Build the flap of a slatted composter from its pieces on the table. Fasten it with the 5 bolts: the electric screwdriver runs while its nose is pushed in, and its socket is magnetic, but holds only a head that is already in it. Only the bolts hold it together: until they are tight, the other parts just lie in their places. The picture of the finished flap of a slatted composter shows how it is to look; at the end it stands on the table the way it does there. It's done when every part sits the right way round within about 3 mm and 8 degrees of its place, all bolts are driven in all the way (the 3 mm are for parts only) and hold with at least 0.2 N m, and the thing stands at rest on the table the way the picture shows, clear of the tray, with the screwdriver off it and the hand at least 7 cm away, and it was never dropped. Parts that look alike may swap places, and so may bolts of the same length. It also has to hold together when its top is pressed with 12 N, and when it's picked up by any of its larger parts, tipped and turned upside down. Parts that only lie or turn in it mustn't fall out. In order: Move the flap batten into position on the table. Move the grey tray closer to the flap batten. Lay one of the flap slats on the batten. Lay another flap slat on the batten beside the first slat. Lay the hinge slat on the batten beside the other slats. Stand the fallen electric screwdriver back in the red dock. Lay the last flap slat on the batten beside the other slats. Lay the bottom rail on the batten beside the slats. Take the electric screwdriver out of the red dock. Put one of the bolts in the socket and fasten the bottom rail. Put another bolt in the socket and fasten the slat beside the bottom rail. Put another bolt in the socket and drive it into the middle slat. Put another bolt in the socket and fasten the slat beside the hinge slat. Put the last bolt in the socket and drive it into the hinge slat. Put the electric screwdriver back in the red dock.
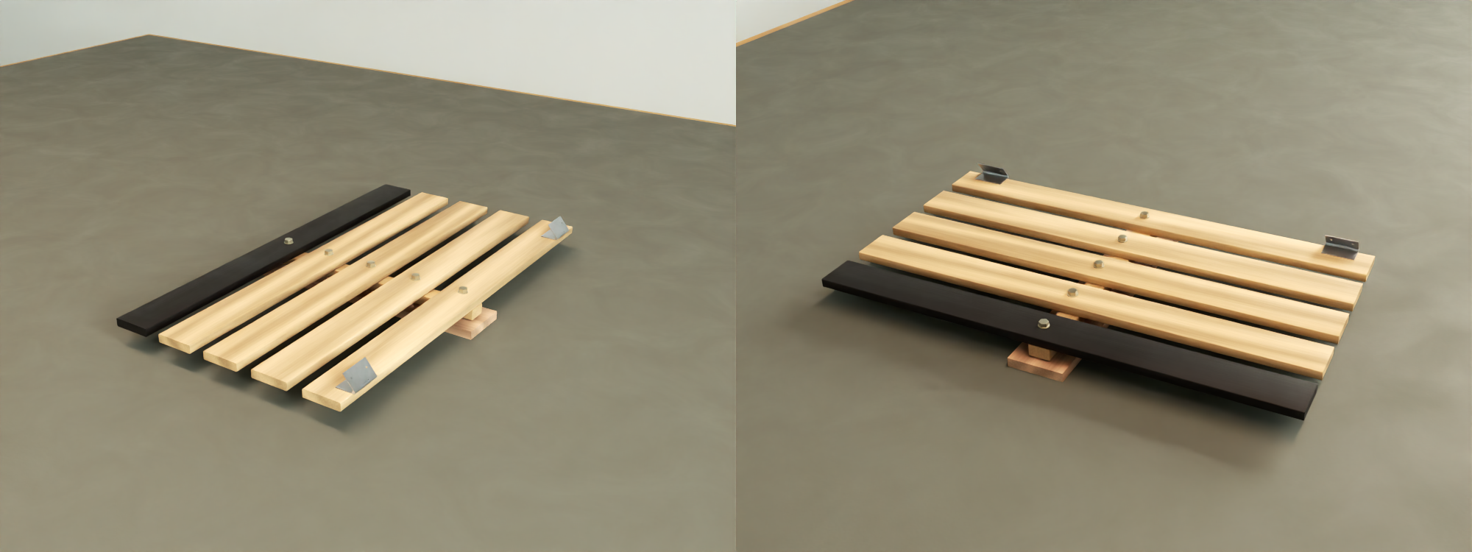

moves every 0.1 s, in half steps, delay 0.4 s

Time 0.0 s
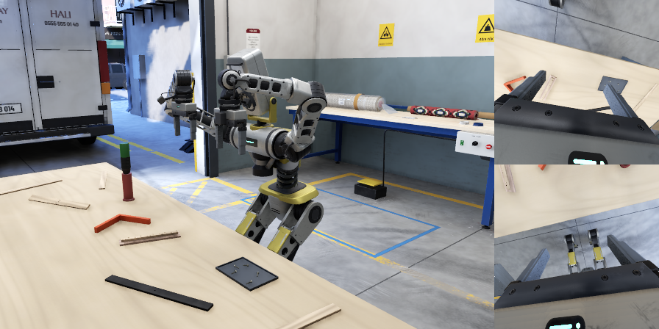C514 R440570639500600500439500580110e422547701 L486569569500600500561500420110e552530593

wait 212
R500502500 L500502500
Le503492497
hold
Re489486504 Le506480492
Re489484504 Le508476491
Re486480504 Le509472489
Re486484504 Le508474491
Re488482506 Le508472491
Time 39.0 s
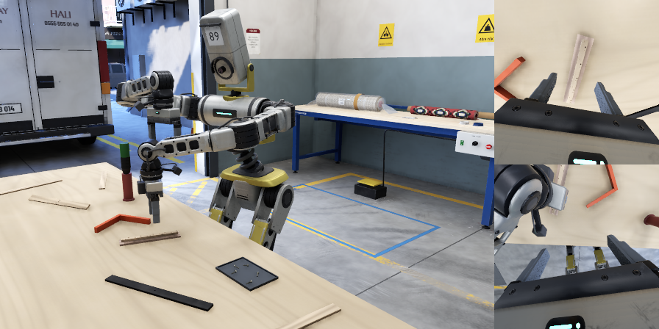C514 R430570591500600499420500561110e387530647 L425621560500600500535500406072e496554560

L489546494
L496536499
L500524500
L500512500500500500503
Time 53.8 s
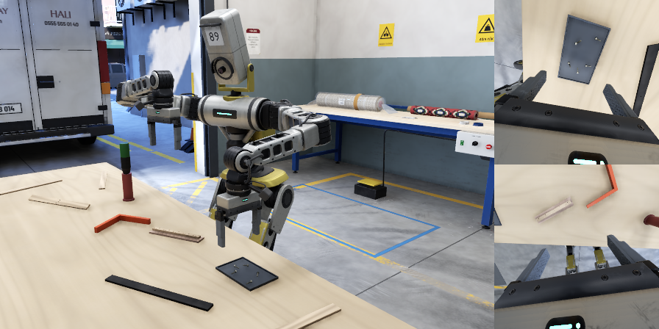C514 R430570591499600499420500561110e387530647 L494616508500600500424500435109e549550553

hold
hold
hold
hold
hold
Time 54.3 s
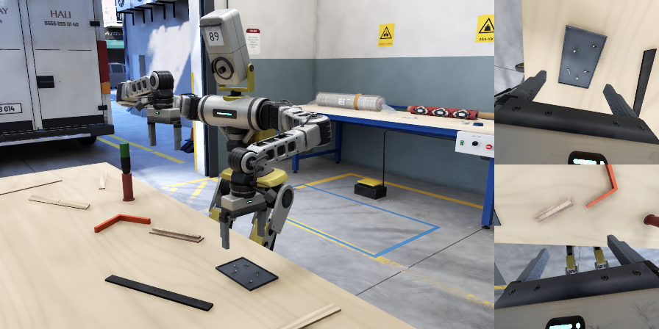C514 R430570591500600499420500561110e387530647 L496616506500600500423500437109e549551553

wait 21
L501506498
L502524494
L505542491
L509558486
L509562486
L505556491
L501546496
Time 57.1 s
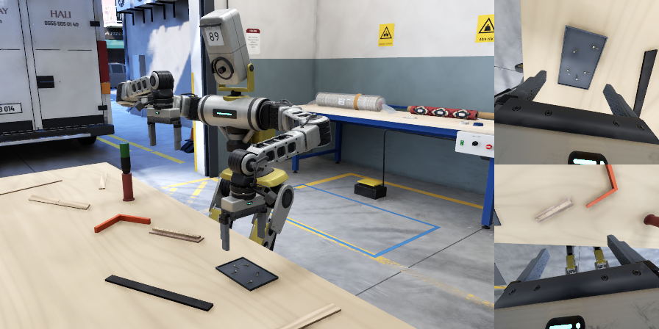C514 R430570591500600499420500561110e387530647 L496618505500600500423500436109e549551553

L501536498
L500526497
L500520500
L500514500
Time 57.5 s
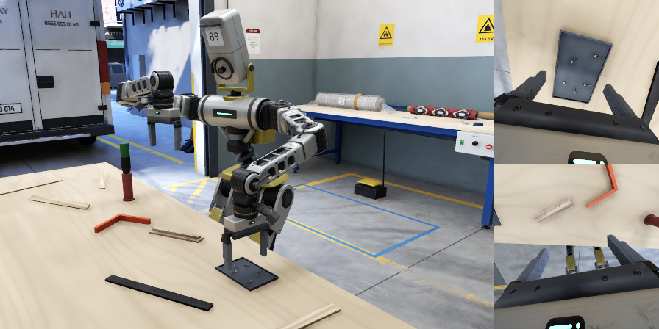C514 R430570591500600499420500561110e387530647 L498630503500600500423500436109e546557553

hold
L500502500
hold
hold
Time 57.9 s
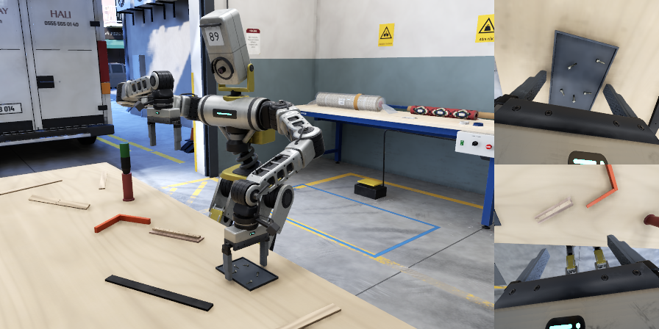C514 R430570591500600499420500561110e387530647 L498637502500600500423500436109e544560553

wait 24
L500500500500500500460
L500500500500500500460
L500500500500500500460
L500500500500500500490
L500500500500500500490
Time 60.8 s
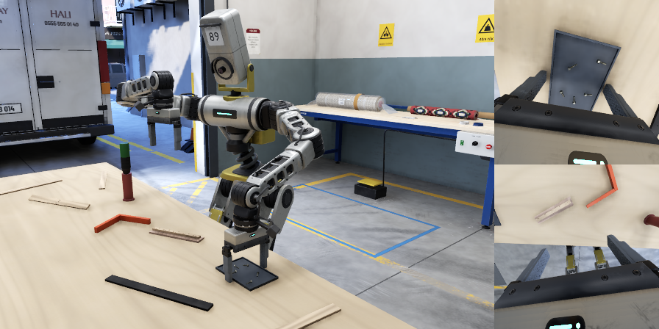C514 R430570591500600499420500561110e387530647 L498638502500600500423500436109e544560553

L500500500500500500490
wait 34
L500498500
L500490500
L500478500e504484498
L500456500
L498438499
L496426502500502500500
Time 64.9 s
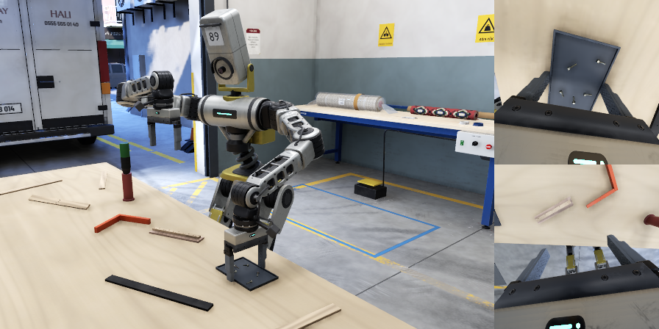C514 R430570591500600499420500561110e387530647 L498638502500600500423500436096e544560553

L488430506500506500500
L466446516500516500500
L447468527500526500500
L434490534500532500500e471494494
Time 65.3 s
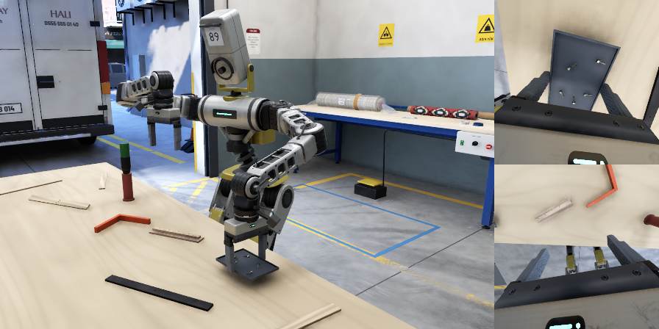C514 R430570591500600499420500561110e387530647 L498630503500600500423500437096e546557553

L438508532499530502500
L454526525499522502500
L473538514500514500500
L489540507
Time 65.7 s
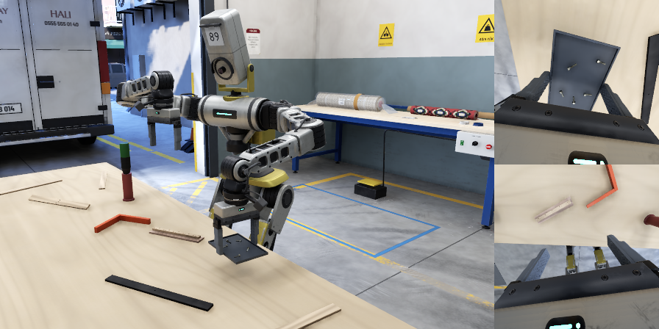C514 R430570591500600499420500561110e387530647 L490621507500600500415500448096e545553553

L497532503
L500514500
L500500500
hold
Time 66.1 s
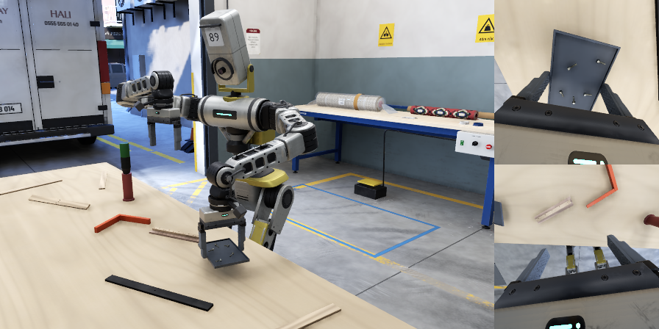C514 R430570591500600499420500561110e387530647 L481628511500600500408500461096e539555552

hold
hold
hold
L500496500
L500500500
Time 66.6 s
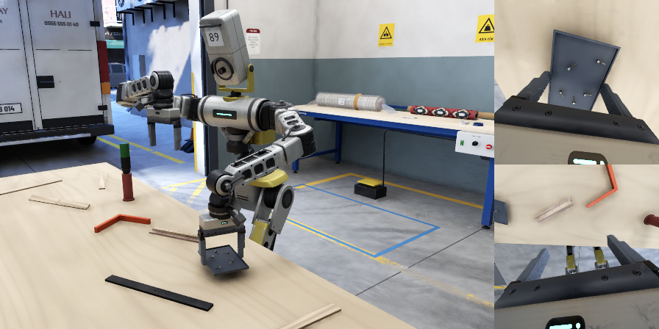C514 R430570591500600499420500561110e387530647 L481632511500600500408500461096e538558552

L499504502
L499506502
L500506500
L500504500
L499502502e498498499
L499502502
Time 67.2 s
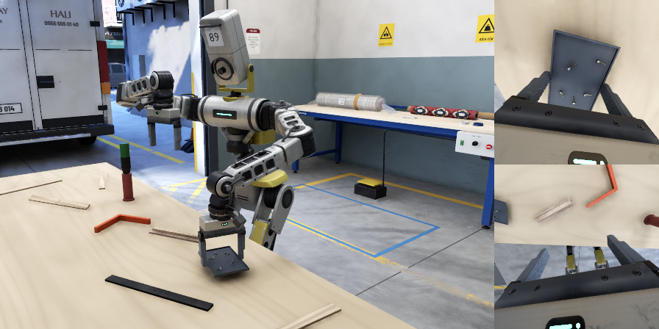C514 R430570591500600499420500561110e387530647 L481633511500600500408500461096e537558552

L500500500
L500500500
hold
L500498500
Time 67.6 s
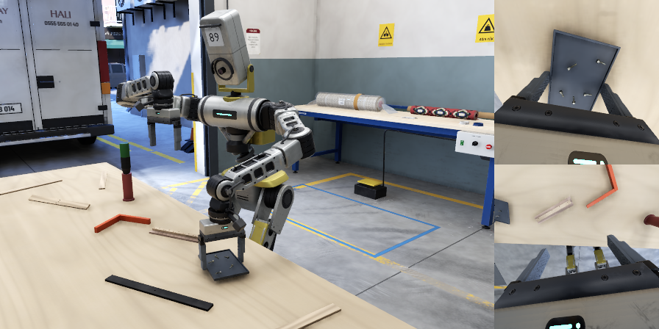C514 R430570591500600499420500561110e387530647 L481636511500600500408500461096e537559552

L500496500
L502496501
L500496503
hold
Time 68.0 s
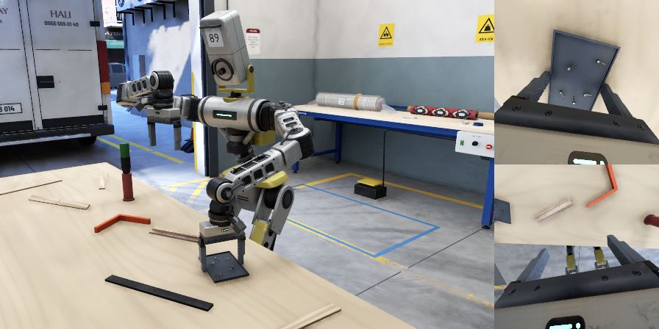C514 R430570591500600499420500561110e387531647 L481637511500600500408500461096e536560552

hold
L500496500
hold
L500496500500500500500
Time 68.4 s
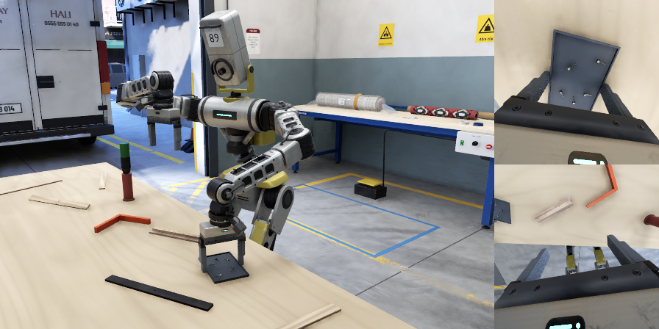C514 R430570591500600499420500561110e387531647 L481638511500600500408500461096e537560552

hold
L500502500500500500514
hold
hold
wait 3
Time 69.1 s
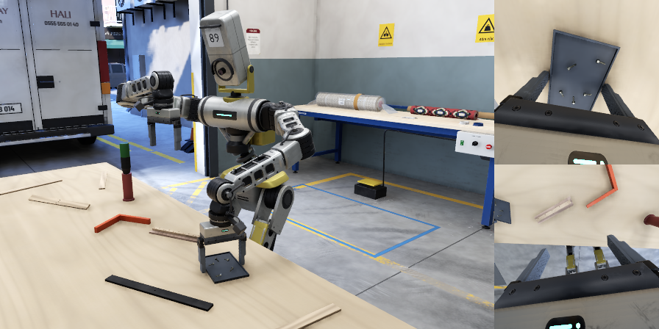C514 R430570591500600499420500561110e387531647 L481638511499600500408499461110e537560552

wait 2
L502500501
L502492501
L502480501
L500464500
L498450499
L498438499e508468499
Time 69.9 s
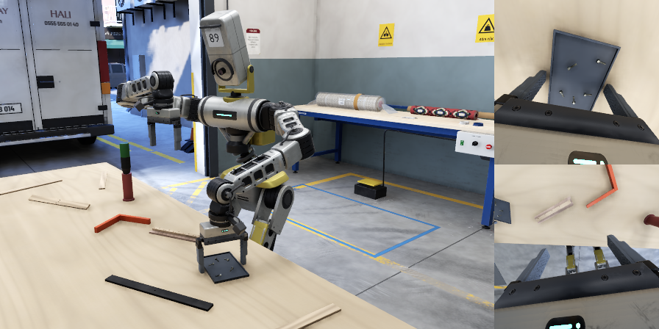C514 R430570591500600499420500561110e387531647 L482638511500600500408500461110e536560552

L499434502
L499446502
L500466500
L501482498
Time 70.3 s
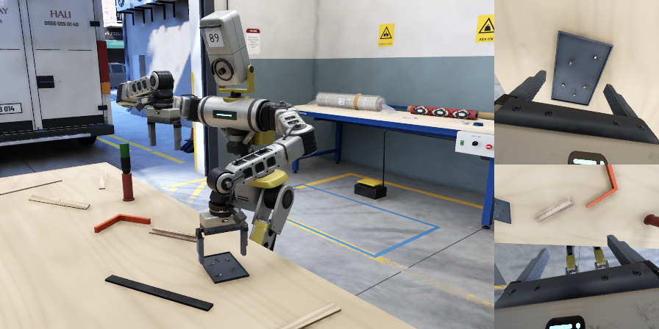C514 R430570591500600499420500561110e387531647 L481629511500600500408500461110e538557552

hold
hold
hold
hold
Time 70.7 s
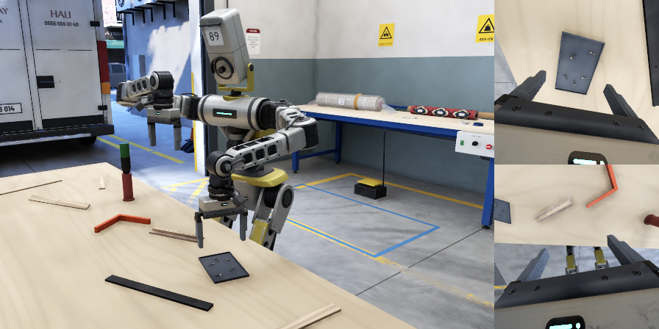C514 R430570591500600499420500561110e387530647 L481619511500600500408500461110e540552552

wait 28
R499500502
R490500512500506500500
R477498528501514498500
R460496550501524498500
R444498568500532497500
R434496581500538497500
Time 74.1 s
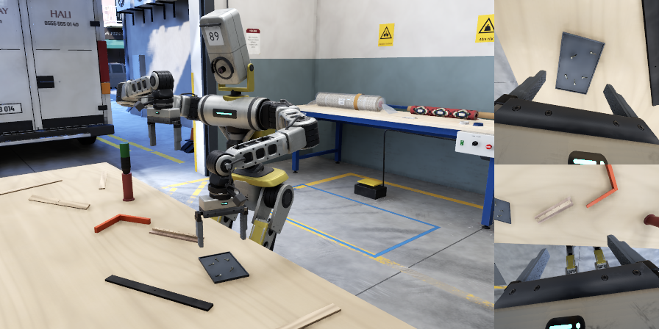C514 R430570591500600499420500561110e387530647 L481619511500600500408500461110e540552552

R432496587503540497500
R431494588503540497500
R431494588503540497500e468506608
R431494588503540497500
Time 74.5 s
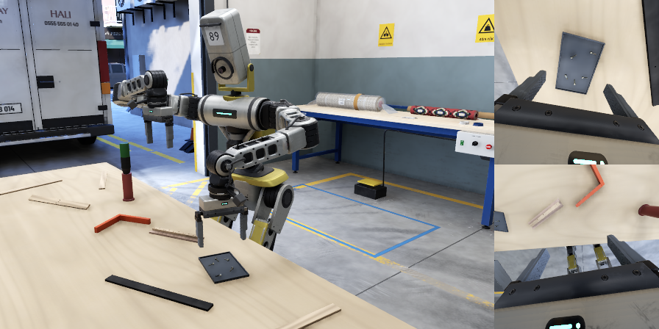C514 R422569601501600499431501573110e379531657 L481619511500600500408500461110e540552552

R429496587504540495500
R432498587503540497500
R435498586503540497500
R435504586503540497500
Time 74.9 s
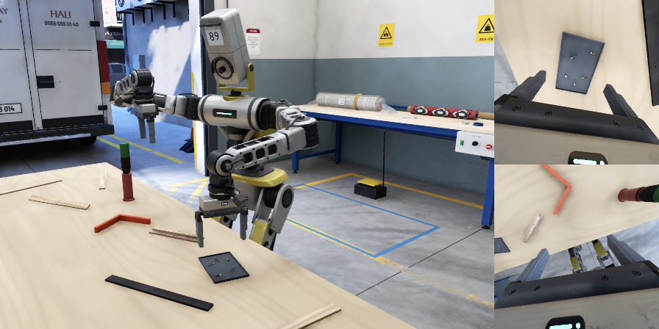C514 R408568619503600499455502590110e370533679 L481619511500600500408500461110e540552552

R432514584503540497495
R432524584501542498500
R433528582500542497493
R436534579500542497500
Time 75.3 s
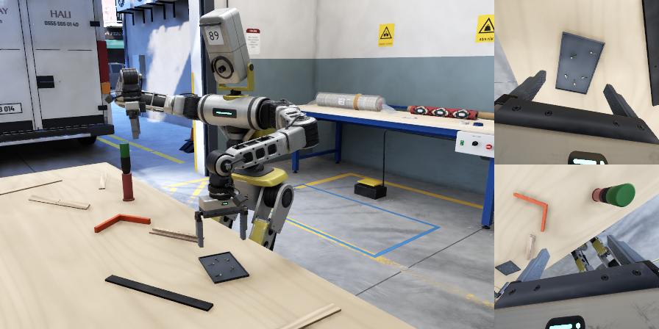C514 R393568638506600499484502599110e369537703 L481619511500600500408500461110e540552552

R438540576500542497496
R442546574500540497500
R442550574500540497495e546524564
R442554574498540499500
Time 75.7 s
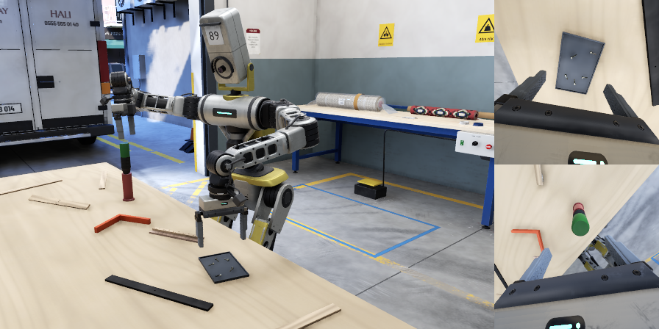C514 R379572656508600497515502599101e375543725 L481619511500600500408500461110e540552552

R441560573498540499495
R442560571498540499500e540510540
R442560571498540499496 Le497496500
R442556571498540499500e529508524
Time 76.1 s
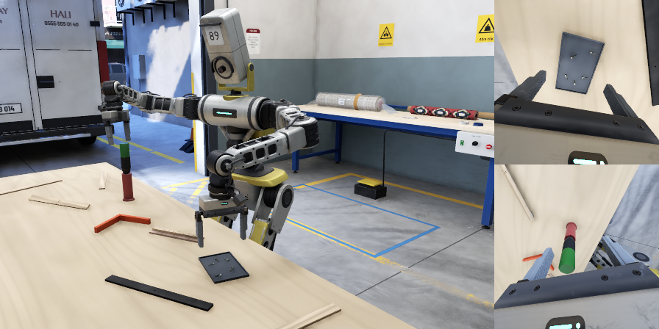C514 R366582672509599494544502590092e385548741 L481619511500600500408500461110e540552552

R440554570498540499495 Le497494500
R442556569498540496500e512516510
R440554570498540499496 Le497492500
R443558570498538499500e503514503
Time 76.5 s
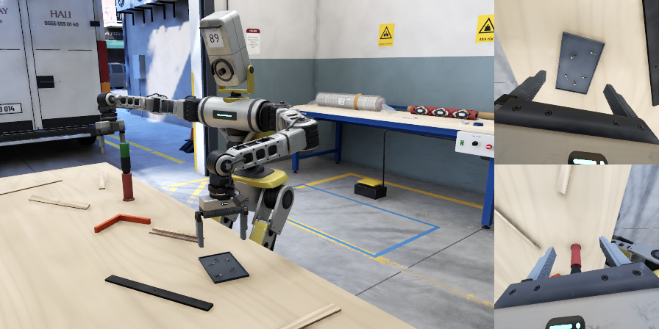C514 R354594688509599490568502573083e394549750 L482619511500600500408500461110e540553552

R445552564498536499500 Le497492500
R456544551498530499500e492512494
R468526536499520502500 Le497492500
R484516520500510500500e498512499
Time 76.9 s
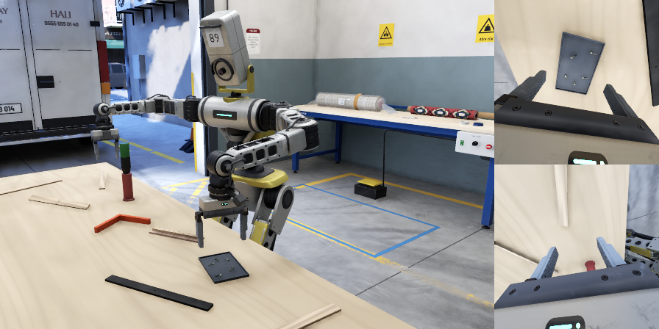C514 R342606703507599486587501550074e397550752 L482619512500600500408500461110e540553552

R492504506502504501503 Le498494499
hold
R501496498500500500496
hold
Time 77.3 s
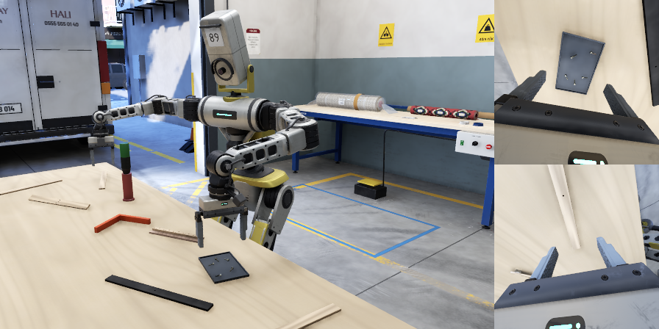C514 R332616714505598483595500530074e395550751 L482619512500600500408500461110e540553552

R500500500
hold
hold
hold
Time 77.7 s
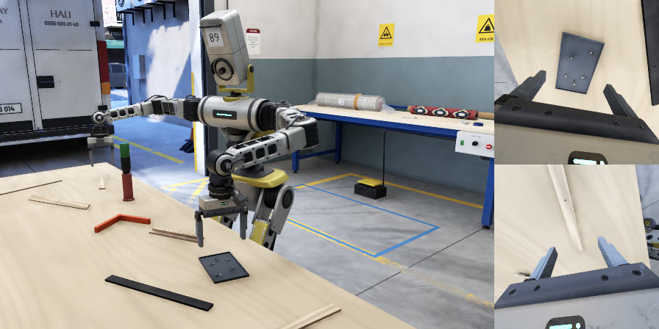C514 R331616715505599484596500528075e395551751 L481619511500600500408500461110e540552552

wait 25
R499502502500500500494
R494512513503500503500
R489522530507500504486
R481534549510500503500
R475540562515500504488
R473544568516500505500
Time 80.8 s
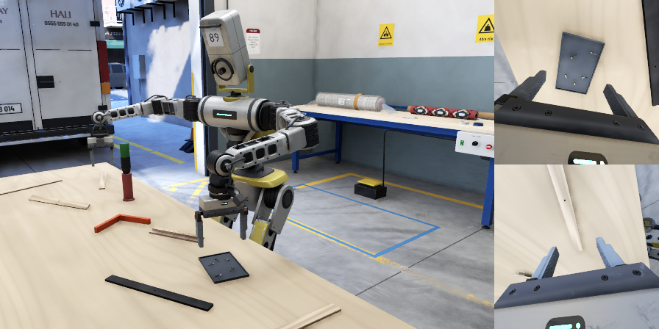C514 R331616715505599484596500528067e395551751 L481619511500600500408500461110e540552552

R474544564516500505497
R479544548512500504500
R487544528507500504500
R494538513
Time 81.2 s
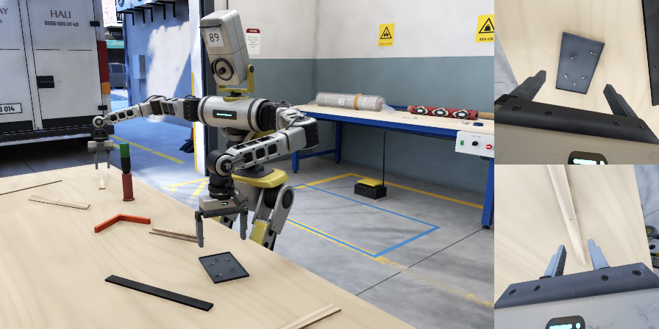C514 R328623725502600491596500528041e394551749 L481619511500600500408500461110e540552552

R499532504
R502522501
R503514500
hold
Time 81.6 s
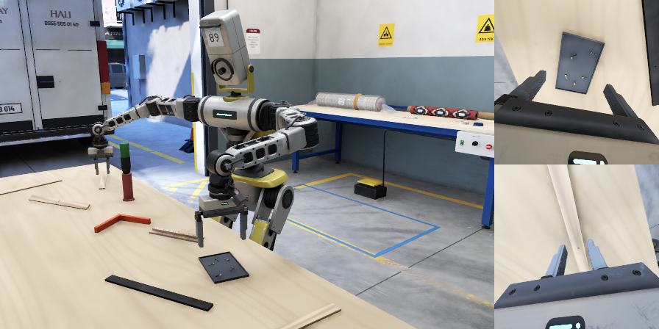C514 R323632735500600500596501529038e390551746 L481619511500600500408500461110e540552552

R501502498
hold
R500500500
hold
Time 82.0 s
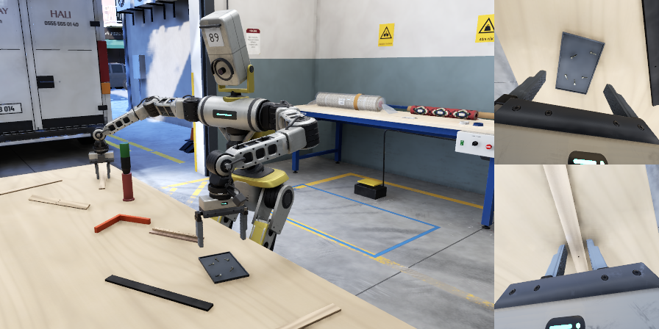C514 R324637736499600500596501529038e388551745 L481619511500600500408500461110e540552552

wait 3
R500500500500500500497
R500500500500500500496
R500500500500500500497
hold
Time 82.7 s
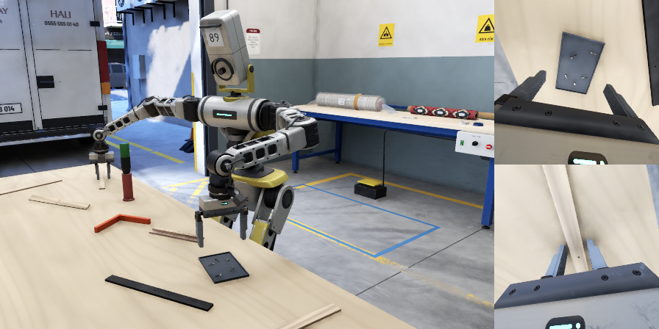C514 R324638736499600500596501529038e388551744 L481619511500600500408500461110e540552552

R500500500500500500497
hold
R500500500500500500497
hold
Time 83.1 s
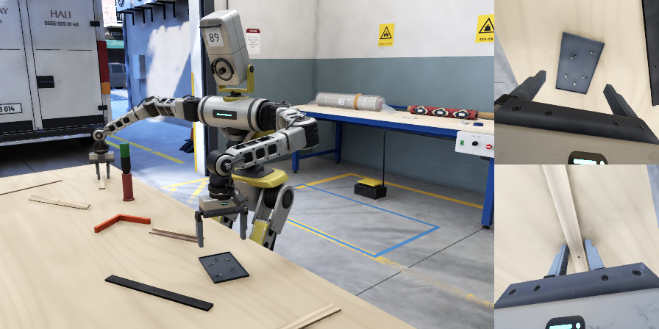C514 R324638736499600500596501529032e388551744 L481619511500600500408500461110e540552552

R500500500500500500497
hold
hold
R500500500500500500496
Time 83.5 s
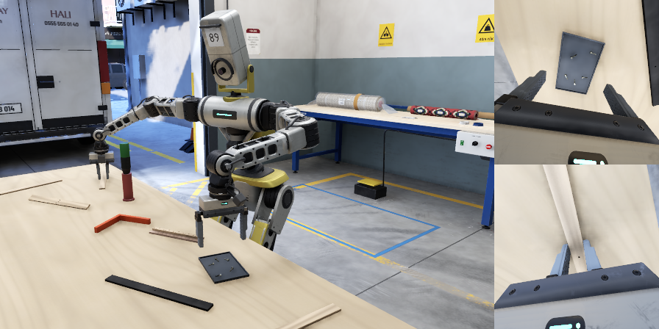C514 R324638736499600500596501529026e388551744 L481619511500600500408500461110e540552552

R500500500500500500508
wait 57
R500498500500500500490
R500488500
R501474498
R503452500e519502518
R503430497
R502424476500504500500
R503430448501506498500
R503458420501506498500
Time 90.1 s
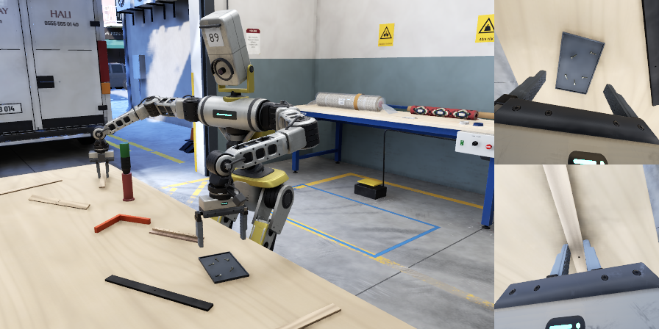C514 R324635735499600500596501529026e389551746 L481619511500600500408500461110e540552552

R503486402500508500500
R501502388498510499500
R502504383498510499500
R504502384500508500500
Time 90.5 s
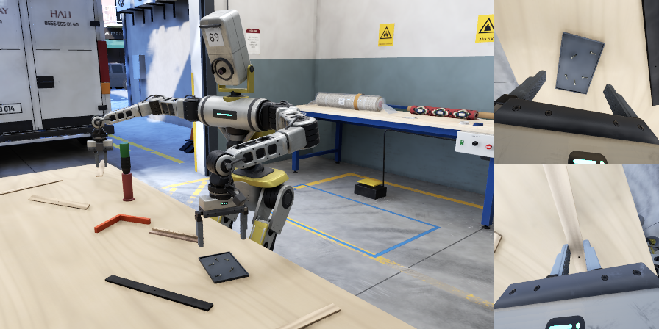C514 R324620730499600500596501526026e393550749 L481619511500600500408500461110e540552552

R503500389500508500500
R504498390498510499500
R503498392498510499500
R503498392499510502500
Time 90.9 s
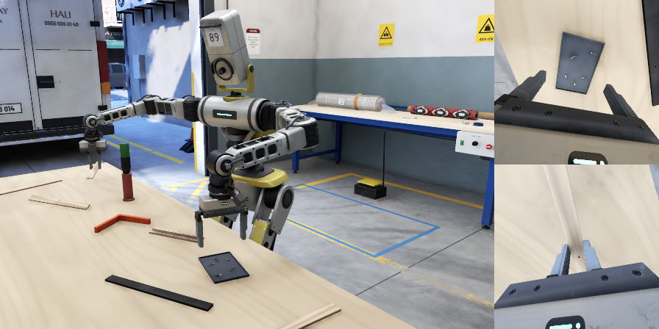C514 R324619708500600500598500520026e386550743 L481619511500600500408500461110e540552552

R503500389499510502500
R503500389500510500500e467498424
R503500392500510500500
R504502390499508502500
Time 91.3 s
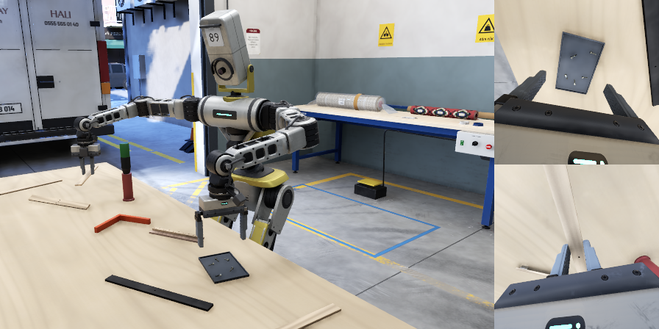C514 R325618684500600500599500513026e378551731 L481619511500600500408500461110e540552552

R506506391499508502500
R509504391500510500500e485500408
R515502393500510500500
R525500397499510502500
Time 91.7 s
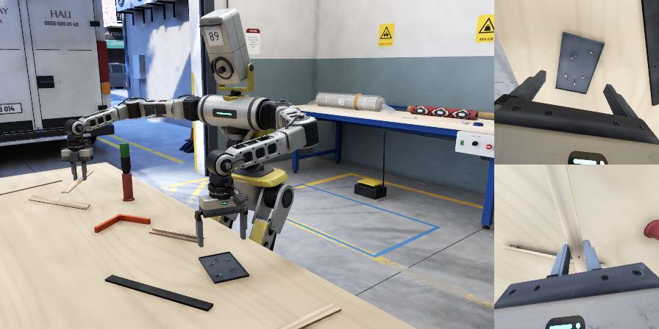C514 R326618661500600500600500505026e371551715 L481619511500600500408500461110e540551552

R540502401500510500500
R555500408500512500500
R569500415499512502500
R582500428499510502500
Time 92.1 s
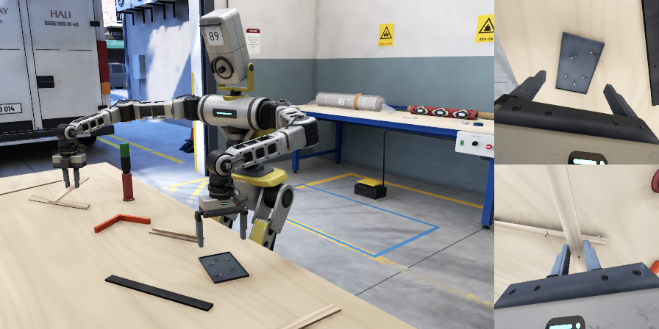C514 R328619637500600500600500499026e368551696 L481619511500600500408500461110e540551552

R592500438498510499500e505492468
R597500447498510499500 Le500506500
R599502454500510500500
R599506457501510498500
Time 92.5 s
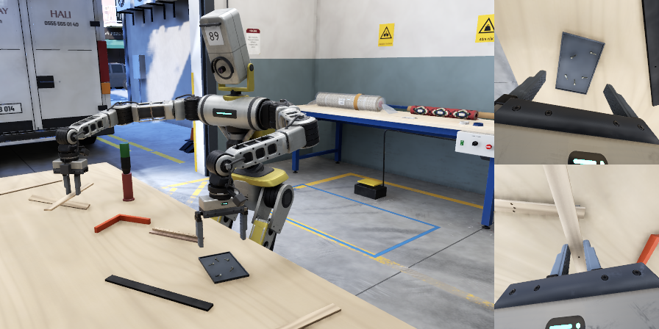C514 R339619617499600500599501490026e368552682 L481619511500600500408500461110e540551552

R597502457501510498500
R597502457500510500500e513496456
R597498457500510500500 Le500500500
R597498457500510500500 L500500500
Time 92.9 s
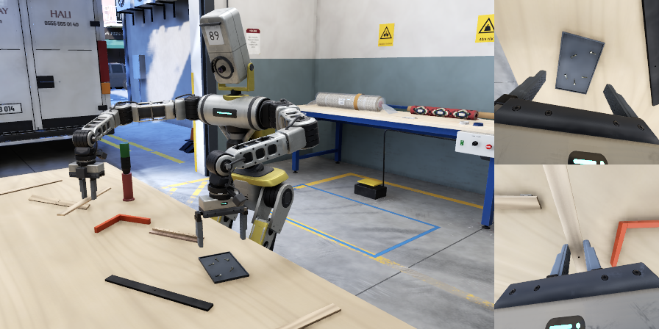C514 R359620605499600499599501483026e370552676 L481619511500600500408500461110e540552552

R601500456498508499500
R601506456498508499500
R599500454500510500500
R599500457500510500500
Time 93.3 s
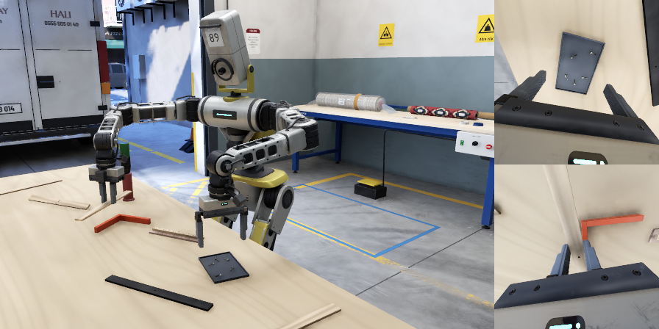C514 R379620596499600500597501475026e372551667 L482619511500600500408500461110e540553552

R602500457500510500500
R601500458498510499500
R597502460498510499500
R587510463500508500500
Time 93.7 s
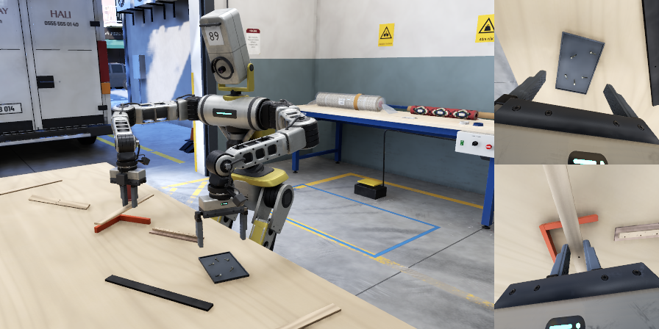C514 R401620586499600499595500469026e379551654 L481619511500600500408500461110e540552552

R576520467500506500500
R550532479
R525536492498502499500
R507524498
